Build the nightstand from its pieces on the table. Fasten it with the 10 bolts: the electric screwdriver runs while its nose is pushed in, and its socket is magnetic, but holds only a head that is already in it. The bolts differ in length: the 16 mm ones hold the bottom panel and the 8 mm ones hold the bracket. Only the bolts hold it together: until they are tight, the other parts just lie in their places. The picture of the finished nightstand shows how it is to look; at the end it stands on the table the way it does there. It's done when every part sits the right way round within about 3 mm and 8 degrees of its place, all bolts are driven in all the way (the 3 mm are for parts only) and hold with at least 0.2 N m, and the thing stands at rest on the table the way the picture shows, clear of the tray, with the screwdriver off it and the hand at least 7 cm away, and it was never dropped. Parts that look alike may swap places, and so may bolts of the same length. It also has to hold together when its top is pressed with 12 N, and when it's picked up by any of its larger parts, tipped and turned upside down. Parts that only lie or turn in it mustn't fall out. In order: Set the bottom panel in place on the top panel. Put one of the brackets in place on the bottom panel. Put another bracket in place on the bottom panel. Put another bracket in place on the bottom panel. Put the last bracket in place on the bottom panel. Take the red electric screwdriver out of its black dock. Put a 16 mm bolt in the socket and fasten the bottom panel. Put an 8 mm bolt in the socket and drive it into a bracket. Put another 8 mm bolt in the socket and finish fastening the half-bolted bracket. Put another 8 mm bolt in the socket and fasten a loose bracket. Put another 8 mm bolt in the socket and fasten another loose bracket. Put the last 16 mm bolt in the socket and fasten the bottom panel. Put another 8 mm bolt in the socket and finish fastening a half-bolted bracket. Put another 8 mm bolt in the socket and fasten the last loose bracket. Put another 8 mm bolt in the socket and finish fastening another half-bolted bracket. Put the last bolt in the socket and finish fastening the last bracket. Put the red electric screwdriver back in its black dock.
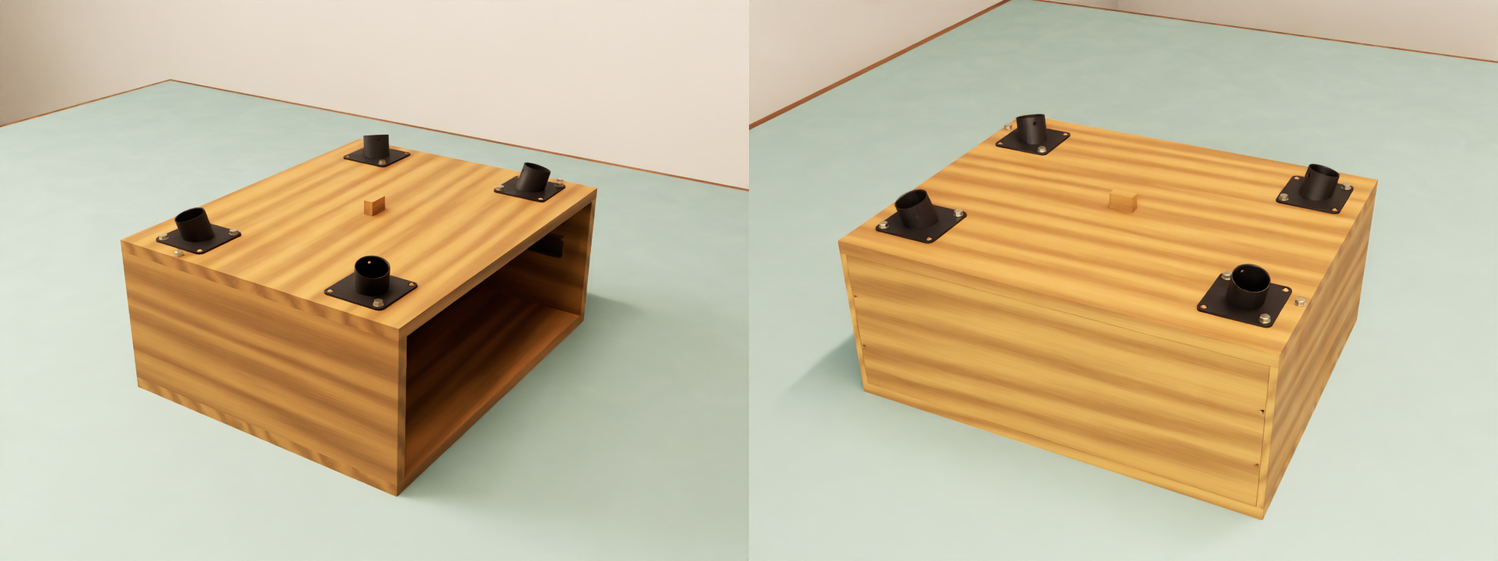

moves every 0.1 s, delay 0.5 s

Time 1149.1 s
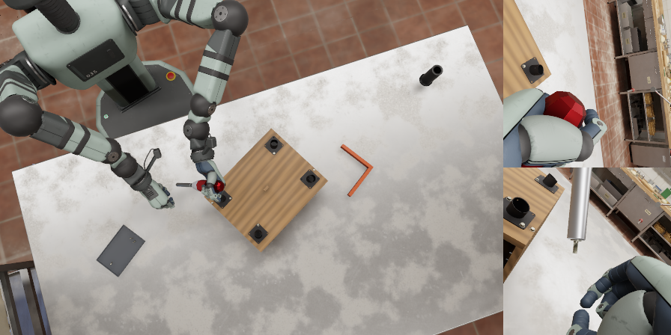C581 R442813276523597500551488415000t514531590i515548592m505536562r492534555e376715313 L477767268475476406432435535000t530445586i516471560m505472560r493475556e490736380

R541491528494482498500e512515495 L533497540494507478500
R540490528494483498500e512516496 L532497540495506479500
R540489528493482498500e513519494 L529499538496506482500
R541489528493482498500e514523491 L525500534496505486500
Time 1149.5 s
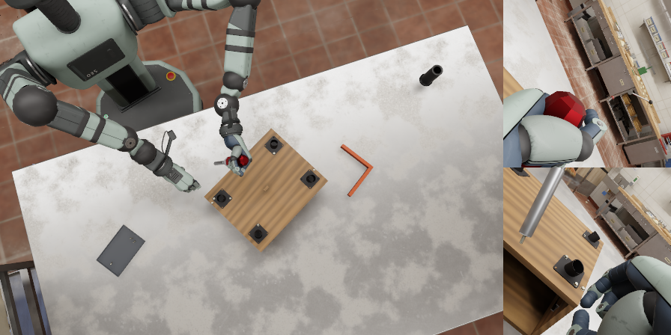C581 R461809288525597497571480433000t514531590i515548592m505536562r492534555e383716319 L492768286459479411420462546000t530445586i516471560m505472560r493475556e499741401

R538490524494484498500e515523495 L518504524498503490500m499490489
R533493521495486498500e515523499 L511507515499502494500t498496498
R524494517496489498500 L505509508
R515495512498492498500e509514500 L501510503i503492485
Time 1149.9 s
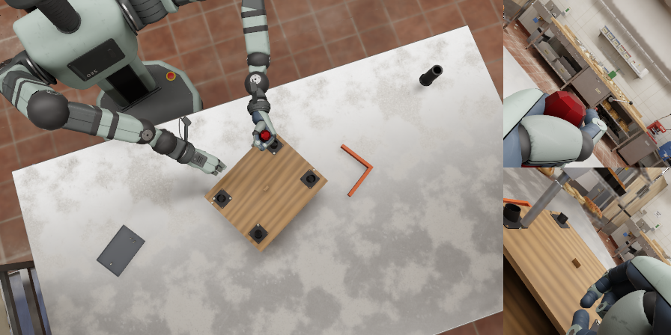C581 R480805300528596496586473456000t514531590i515548592m505536562r492534555e388721318 L507767303445486417418492556000t530445586i516471560m505472560r493475556e502749419

R507496506499496499500 L498508501500500499500
L497505500
Lm500490489
R498499501 Lt498496497
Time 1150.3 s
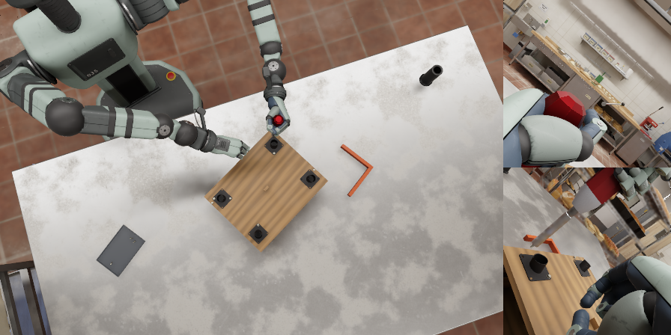C581 R496802310531595494593468479000t514531590i515548592m505536562r492534555e394730316 L514770313440491420420504560000t530445586i516471560m504472560r493475556e501754427

hold
hold
Li502491486
hold
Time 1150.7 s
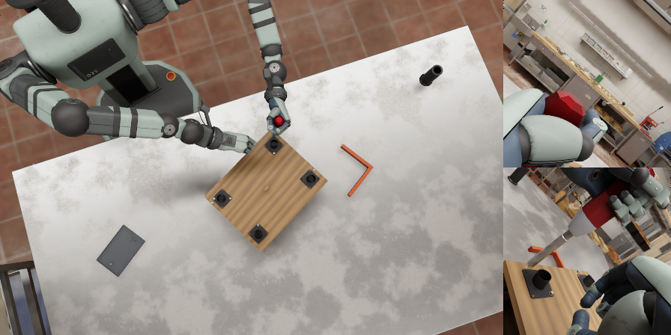C581 R499801312532594494593467485000t514531590i515548592m505536562r492534555e396733316 L515774313440491420420504560000t531445586i517471560m504472560r493475556e502755426

hold
hold
hold
hold
Li501491485
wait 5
Lt499497498
hold
hold
hold
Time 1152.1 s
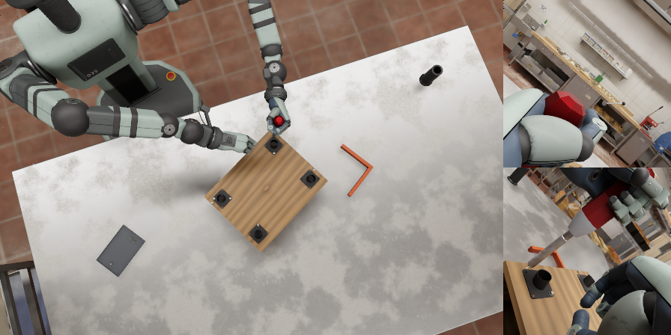C581 R499801312532594494593467484000t514531590i515548592m505536562r492534555e396733316 L515774313440491420420504560000t530445585i516471560m504472560r493475556e502755426

hold
Li502491486
Lt498496498
hold
hold
Lm501490489
hold
hold
Lm500490489
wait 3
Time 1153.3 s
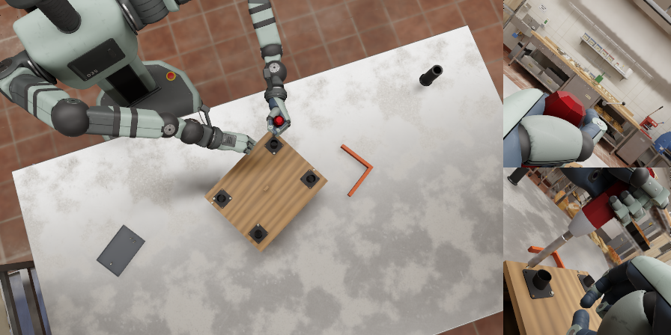C581 R499801312532594494593467484000t514531590i515548592m505536562r492534555e396733316 L515774313440491420420504560000t530445585i516471560m505472560r493475556e502756426

hold
hold
Lm499490489
hold
hold
hold
hold
Lt498495498
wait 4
Lm500490489
L499499500
L499499499
L499500498
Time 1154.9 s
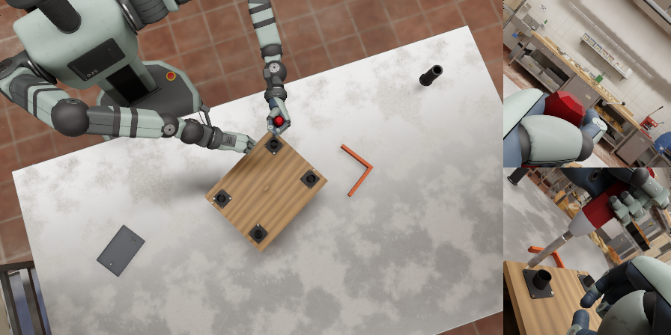C581 R499801312532594494593467484000t514531590i515548592m505536562r492534555e396733316 L515774313440491420420504560000t530445586i516471560m504472560r493475556e502756426

L498501498
L498501498
L498501499
L499502500
L499502501
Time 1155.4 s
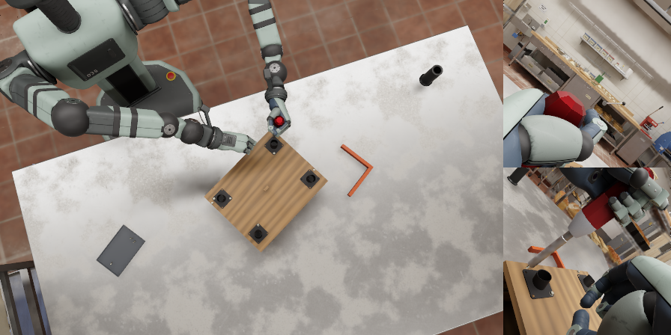C581 R499801312532594494593467484000t514531590i515548592m505536562r492534555e396733316 L515774313440491420420504560000t530445586i516471560m504472560r493475556e502755425

L498502501
L498503500t498495496
hold
hold
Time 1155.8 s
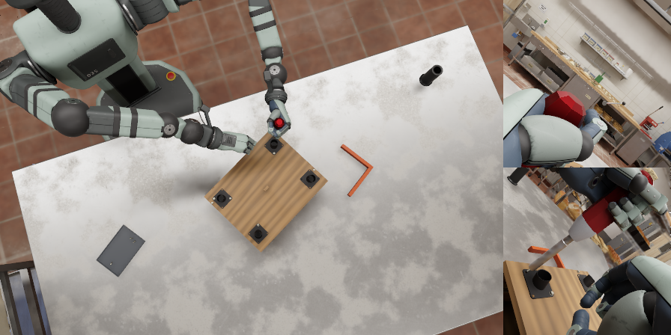C581 R499801312532594494593467484000t514531590i515548592m505536562r492534555e396733316 L515775312440491420420504560000t530445586i516471560m504472560r493475556e502756424

hold
Lt498496498m500490489
hold
hold
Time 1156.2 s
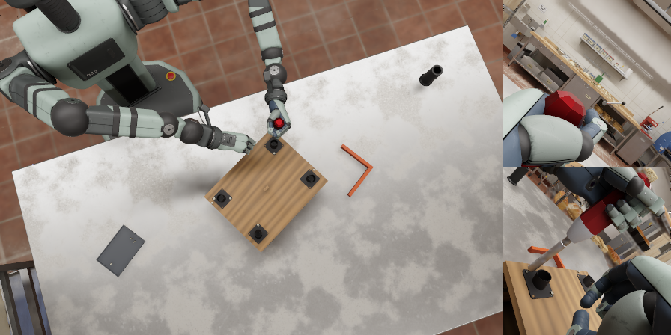C581 R499800312533594494593467485000t514531590i515548592m505536562r492534555e396733316 L515776312440491420420505560000t530445586i516471560m505472560r493475556e502756423

hold
hold
hold
hold
hold
Lt498497498
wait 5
Lr499490487
L499501501
L499499501
L499497501
L498496501
L497495501
L497496501
L497499501
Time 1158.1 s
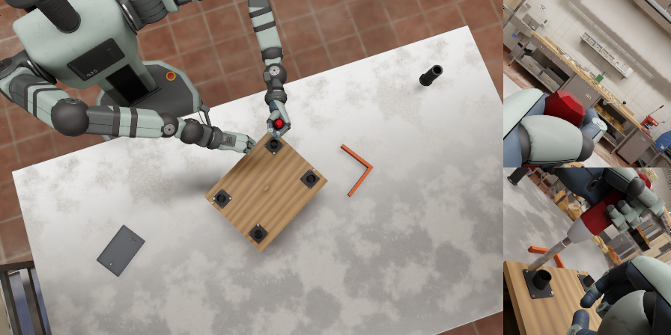C581 R499800312533594494593467484000t514531590i515548592m505536562r492534555e396733316 L515776311440491420420505560000t530445585i516471560m505472560r493475556e502756423

L497501501
L498502500
L498502500t498496498
L498502501
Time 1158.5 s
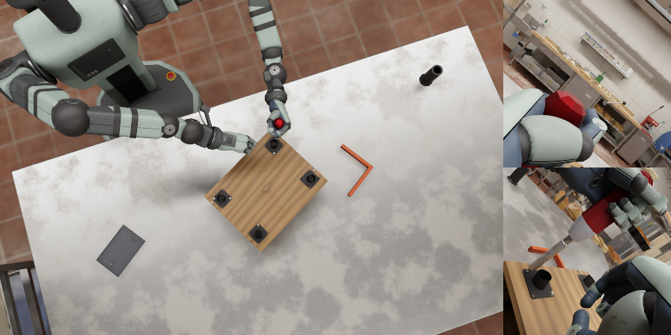C581 R499801312532594494593467484000t514531590i515548592m505536562r492534555e396733316 L515775311440491420420504560000t530445585i516471560m505472560r492475556e502755424

L498499501
hold
hold
hold
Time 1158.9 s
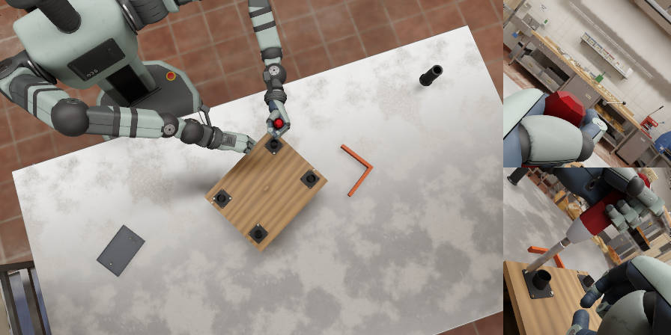C581 R499800312532594494593467484000t514531590i515548592m505536562r492534555e396733316 L514776312440491420420504560000t530445585i516471560m505472560r492475556e502756424

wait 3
L498500500
L498503500
L498505500
L499507501
hold
hold
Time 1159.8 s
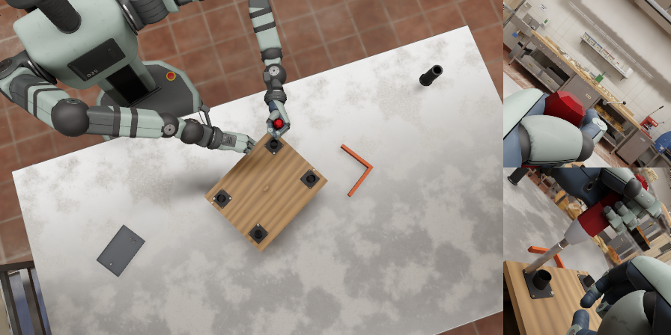C581 R499801312532594494593467485000t514531590i515548592m505536562r492534555e396733316 L515777312440491420420504560000t530445585i516471560m505472560r492475556e502756423

hold
hold
Lt498495498
hold
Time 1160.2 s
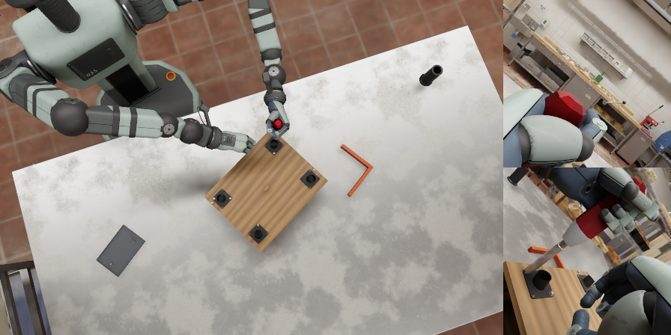C581 R499800312533594494593467485000t514531590i515548592m505536562r492534555e396733316 L514778312440491420420505560000t530445585i516471560m505472560r492475556e502756423

hold
L499505501
Lt498495497
hold
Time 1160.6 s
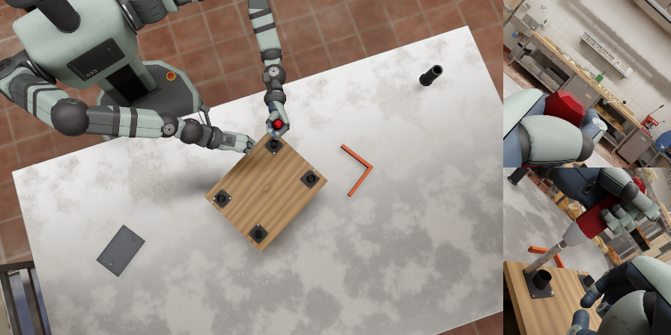C581 R499801312533594494593467485000t514531590i515548592m505536562r492534555e396733316 L514778312440492420420505560000t530445585i516471560m505472560r492475556e502756423

hold
L500505501
hold
hold
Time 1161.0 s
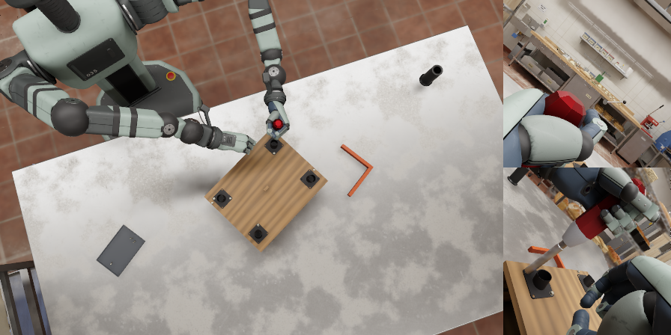C581 R499801312533594494593467485000t514531590i515548592m505536562r492534555e396733316 L514778311440492420420505560000t531445586i516471560m505472560r492475556e502756422

hold
L499505501
hold
Lt498495496
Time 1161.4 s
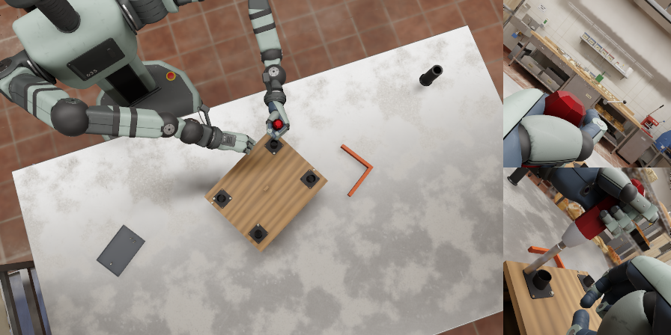C581 R499800312533594494593467485000t514531590i515548592m505536562r492534555e396733316 L514778311440492420420505560000t531445586i516471560m505472560r492475556e503756422

hold
L500505501
hold
hold
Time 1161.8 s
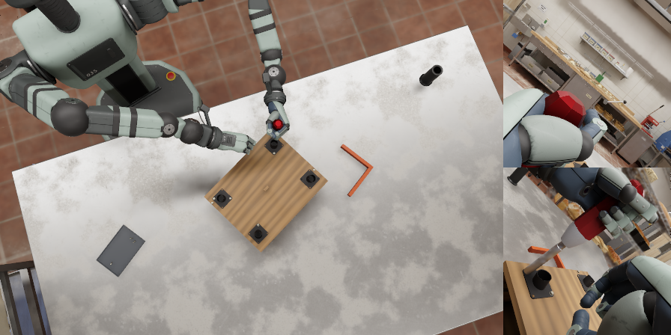C581 R499800312533594494593467484000t514531590i515548592m505536562r492534555e396733316 L514778311440492420420505560000t531445586i516471560m505472560r492475556e503756422

L499505501t498496498m499490489
hold
Li502492485
L500505501
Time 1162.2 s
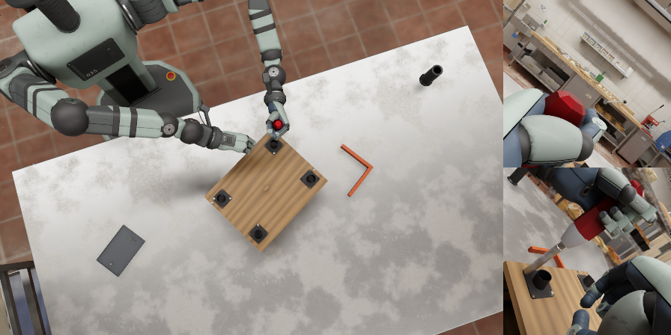C581 R499800312533594494593467485000t514531590i515548592m505536562r492534555e396733316 L514779311440492420420505560000t530445585i516471560m505472560r492475556e503756422

Lt498496498
hold
hold
Lm500490489
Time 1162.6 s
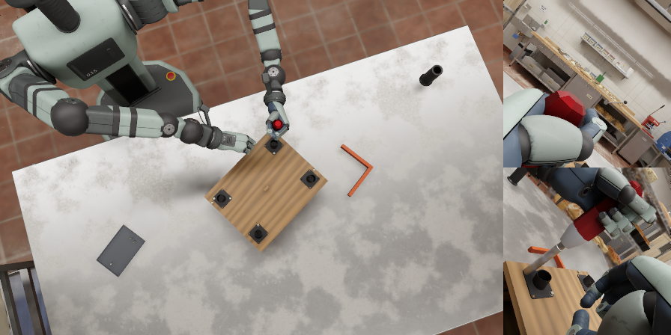C581 R499800312533594494593467485000t514531590i515548592m505536562r492534555e396733316 L514779311440492420420505560000t530445585i516471561m504472560r492475556e503756422

L499506501
hold
Lt498497498
hold
Li501492485
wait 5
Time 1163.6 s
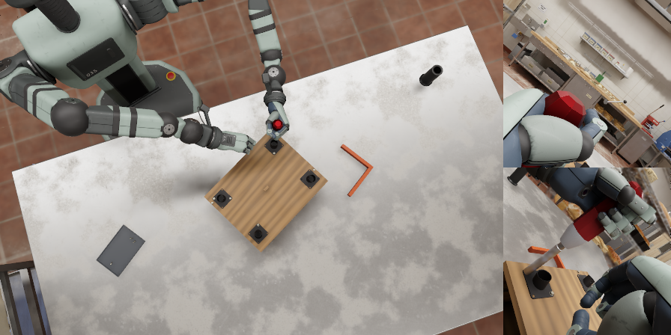C581 R499800312533594494593467485000t514531590i515548592m505536562r492534555e396733316 L514779311440492420420505560000t530445585i517471560m505472560r492475556e503756422

hold
hold
Lt498496498
L500503501
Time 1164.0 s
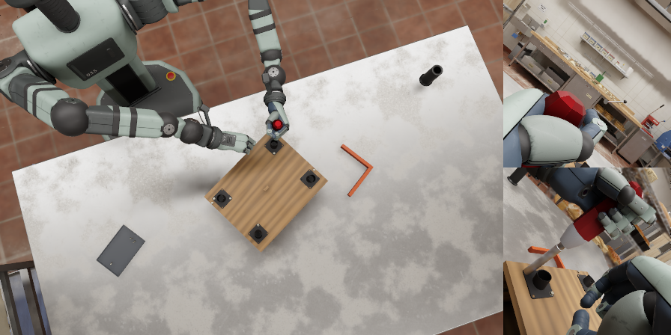C581 R499800312533594494593467485000t514531590i515548592m505536562r492534555e396733316 L514779311440492420420505560000t530445585i516471560m505472560r492475556e503756422

L500500501
L500493501r500490487
L499486501
L499479502
L497475502
L497480502m500490489
L498486501i502492485
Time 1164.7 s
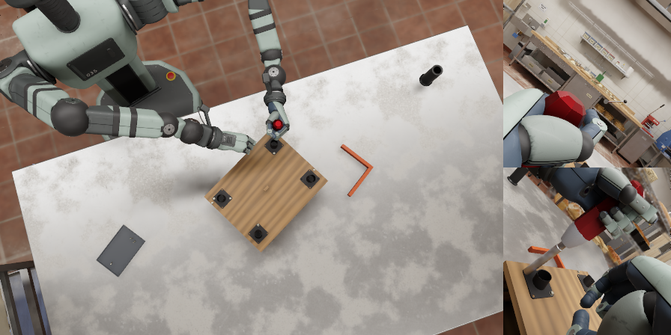C581 R499801312533594494593467484000t514531590i515548592m505536562r492534555e396733316 L514778311440492420420505560000t530445585i516471560m505472560r492475556e502756422

L499493500
Lr499490487
hold
hold
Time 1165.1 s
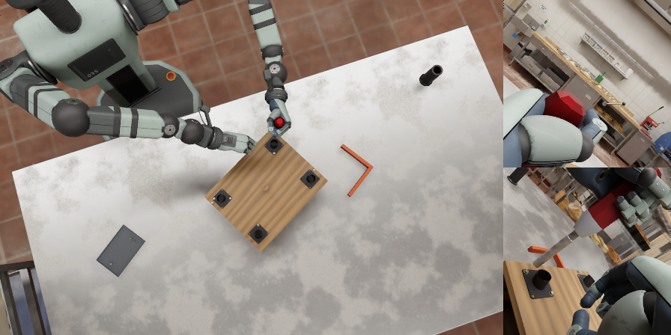C581 R499801312532594494593467484000t514531590i515548592m505536562r492534555e396733316 L515772312440491420420504560000t530445585i516471560m504472560r493475556e502754425

hold
Lt499495497
hold
hold
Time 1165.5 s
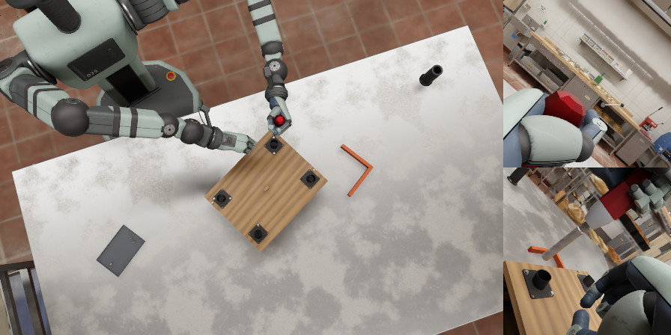C581 R499801312532594494593467484000t514531590i515548592m505536562r492534555e396733316 L515768312440491420420504560000t530445585i516471560m505472560r493475556e501753426

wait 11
Lt498495498
hold
hold
hold
Lr499490487
hold
hold
Lt497495496
hold
hold
hold
hold
hold
hold
Lt498496498
hold
hold
hold
Lm500490488
hold
hold
hold
hold
Lm500490489
hold
hold
hold
hold
hold
Lt499496498
hold
hold
hold
hold
hold
hold
hold
hold
hold
hold
Lt498496498
hold
hold
R495499499 L496497498500499499500
R490498497500501500500 L492494495500497499500i501492485
R482497491501503501500 L484490488500494499500
R473495485501504502500 L476486481500491498500
R464495480502505503500 L471483476500488498500
R458495476502507504500e474485483 L470482475500487498500t498496497m500490490
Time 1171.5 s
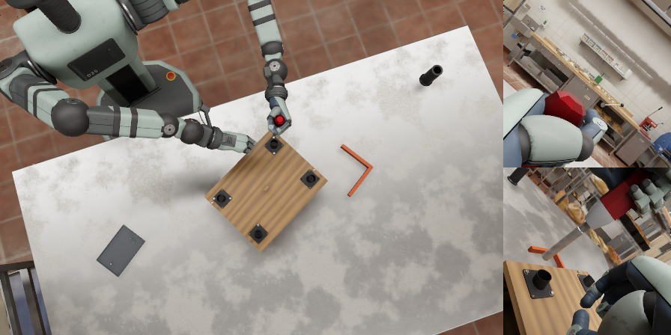C581 R499801312532594494593467484000t514531590i515548592m505536562r492534555e396733316 L515768312440491420420504560000t531445586i516471560m505472560r493475556e501753426

R456495474502508504500 L474485479500489498500
R455494474502507504500 L482489485500492498500
R455495475502507505500 L490494493500495499500
R455495476502507505500 L495496498t498496498
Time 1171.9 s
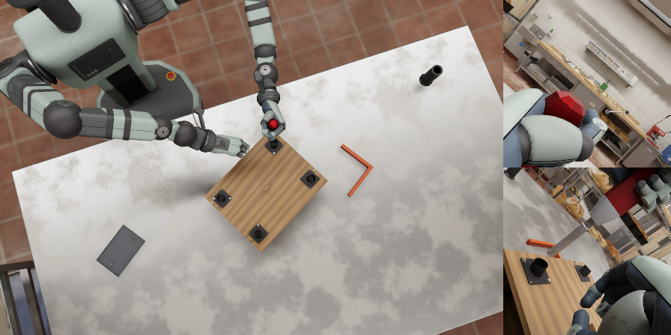C581 R493800308531595494593469481000t514531590i515548592m505536562r492534555e391729314 L509765307447491416415506553000t531445586i516471560m505472560r492475556e501750424

R454494475502507504500 L498498501
R453494474502508504500
R454495475502508505500
R454495475502507505500
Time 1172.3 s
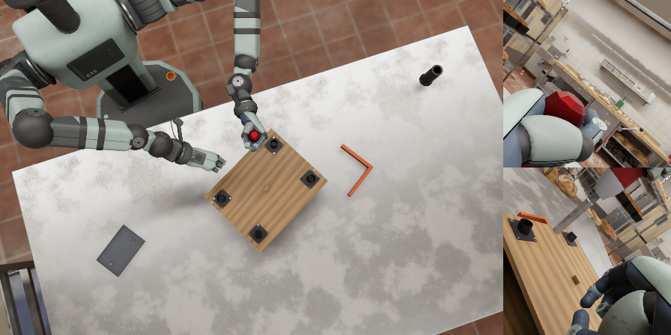C581 R474798297525597494592474470000t514531590i515548592m505536562r492534555e378722307 L500759297460492409408508539000t530445585i516471560m505472560r492475556e501744415

R454495474502507504500
R455495474502507504500e466499495
R455495474502508504500
R455495474502508505500
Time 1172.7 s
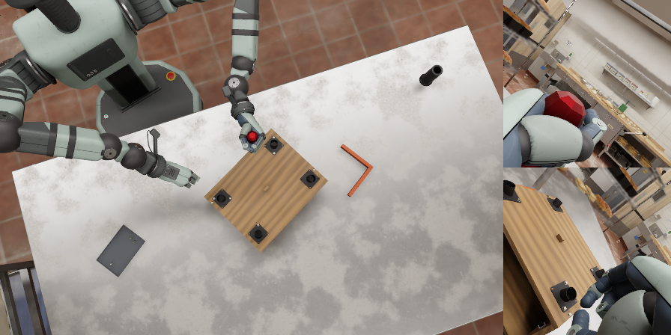C581 R455796286518598495589481459000t514531590i515548592m505536562r492534555e363716304 L499759297462491408408508537000t530445585i516471560m505472560r492475556e500743414

R455495474502507505500 Li502492485
R454495474502507504500
R456495476501507504500
R461495479501507504500
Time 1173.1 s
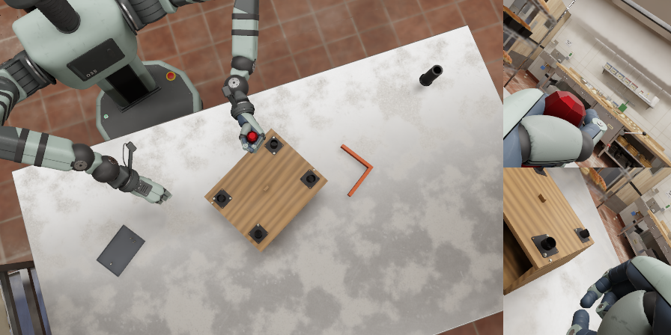C581 R436794275512599496585488450000t514531590i515548592m505536562r492534555e348713302 L499759297462491408408508537000t530445585i516471560m505472560r492475556e500743414

R470496483501505503500
R479497489501503502500 Lm499490489
R489498494501502501500
R495499498
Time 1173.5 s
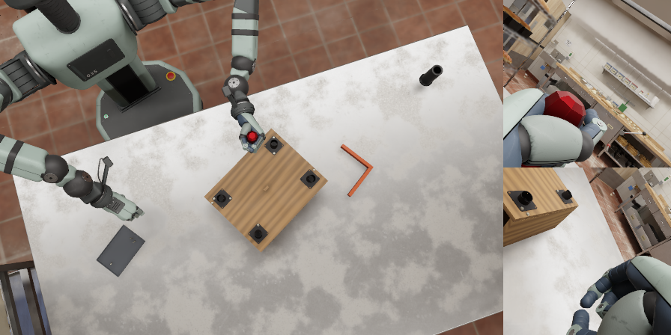C581 R416792264505600499580495440000t514531590i515548592m505536562r492534555e335713302 L499759297462491408408508537000t530445585i516471560m505472560r492475556e500744414

hold
Lm500490489
hold
hold
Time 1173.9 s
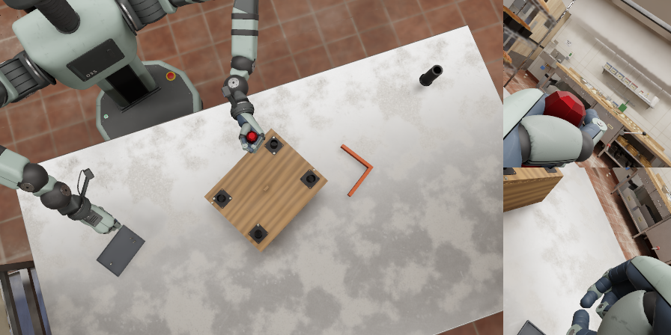C581 R403791257501600500575499434000t514531590i515548592m505536562r492534555e327713304 L499759296462491408408508537000t530445585i516471560m505472560r492475556e500744414

hold
B500501501
B503508509
B508521522
B514536537
B517547549
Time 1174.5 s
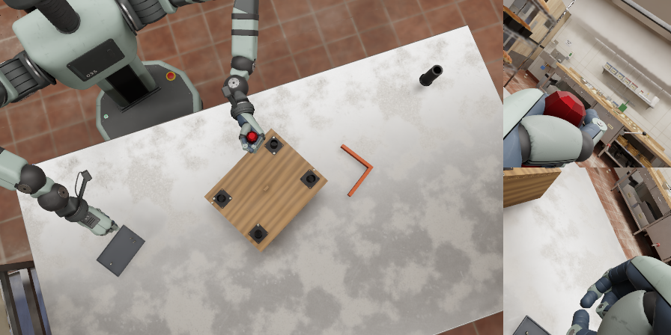C581 R402791256500600501575500433000t514531590i515548592m505536562r492534555e327713304 L499759296462491408408508537000t530445585i516471560m504472560r492475556e500744414

R506499504499500501500 B519552555
Lm501490489 B519552555
B517546548
B513536538
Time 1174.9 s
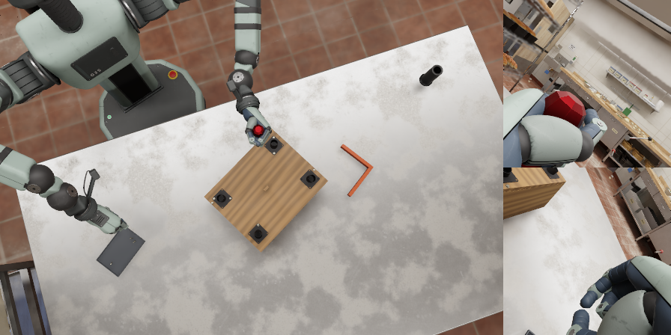C581 R412791258501600501577500437000t514531590i515548592m505536562r492534555e334713303 L507758302466492406406509533000t530445585i516471560m504472560r492475556e504744418

Lm500490489 B508521523
Lt498495498
hold
hold
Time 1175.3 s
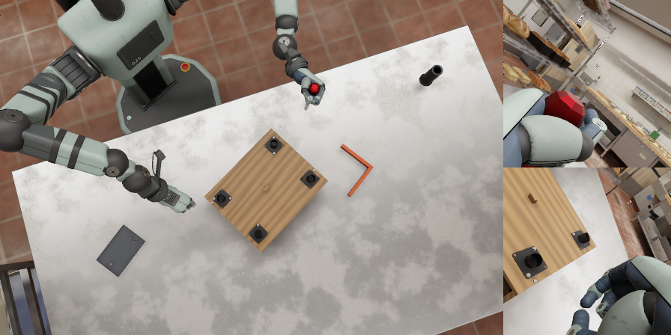C581 R459791273500600500587500450000t514531590i515548592m505536562r492534555e370713304 L546759332482491402402508518000t530445585i516471560m505472560r492475556e521744444

Lt498495497
hold
hold
hold
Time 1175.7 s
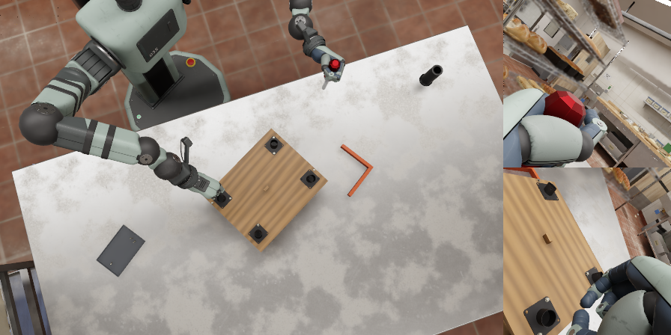C581 R474791279500600500589500455000t514531590i515548592m505536562r492534555e388713306 L557759344487491401401508512000t530445586i516471560m505472560r492475556e528743457

hold
Lm499490489
hold
Lt498495496
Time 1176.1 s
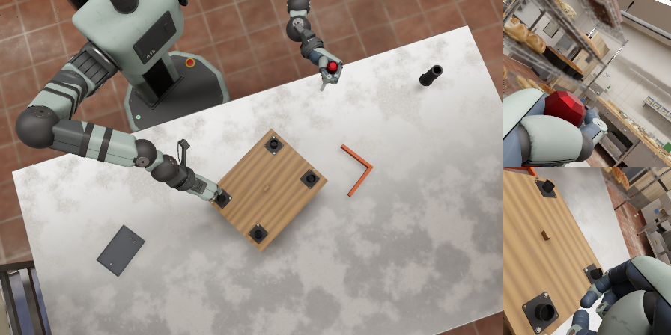C581 R473791279500600500589500455000t514531590i515548592m505536562r492534555e388713306 L556759343487491401401508512000t530445586i516471560m505472560r492475556e527744456

hold
hold
Lm500490489
hold
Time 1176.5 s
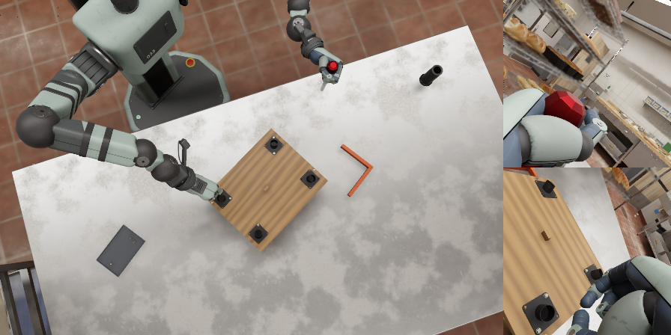C581 R473791279500600500589500455000t514531590i515548592m505536562r492534555e388713306 L556759343487491401401508512000t530445586i516471560m505472560r492475556e527744457

Lt498496498
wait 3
R496501499500503499500 Lr500490488
R491503497499507498500
R484508493498514497500
R477512489498521495500
R471516485498527493500
